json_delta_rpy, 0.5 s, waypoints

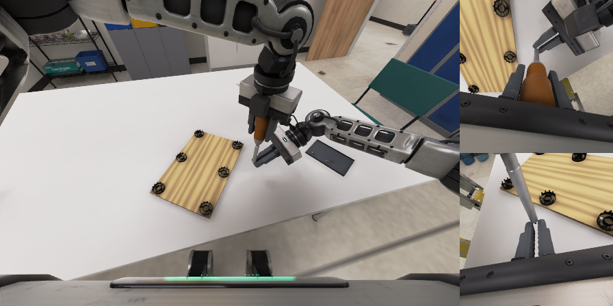R 396 -88 65, -28 80 -53, 94 34 0, 7. L 392 -76 202, -1 1 -100, -60 -80 0, 37. Base. Head 0 52. Camera 115 0 472, 62 0 -79, 0 -100 0

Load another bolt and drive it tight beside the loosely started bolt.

{"right": {"position": {"x": 3.9, "y": -20.0, "z": 8.9}, "rotation": {"roll": -3.4, "pitch": 5.9, "yaw": -4.6}, "grip": 0.08}, "left": {"position": {"x": 18.3, "y": 18.4, "z": 17.8}, "rotation": {"roll": 0.0, "pitch": 0.0, "yaw": 1.0}, "grip": 0.24}, "head": {"pan": 0.1, "tilt": -0.1}}
